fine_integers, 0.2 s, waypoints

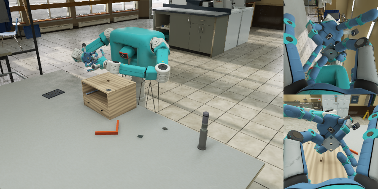R 444 41 1095, 0 100 0, 71 0 -71, 40, tips 0 -27 111, 90 0 114, 0 27 111, -96 0 109. L 445 43 1097, 1 -100 1, 71 1 70, 24, tips 0 19 111, 82 0 119, 0 -18 111, -82 0 118. Base. Camera 1349 1373 1588, -64 -63 -43, -70 71 0
44445,4067,109466,-14806,-6122,-6137,3985,0,-2672,11122,9039,0,11354,0,2653,11131,-9582,0,10889,44502,4256,109708,14683,6184,-6147,2413,0,1931,11121,8198,0,11857,0,-1823,11065,-8244,0,11829,0,0,0

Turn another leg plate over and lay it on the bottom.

44467,2234,109483,-14803,-6123,-6139,3963,0,-2683,11103,9421,0,10995,0,2634,11129,-9611,0,10862,44176,5664,109560,14760,6229,-6138,962,0,1689,10963,8182,0,11856,0,-1472,10865,-8218,0,11849,-5,0,0
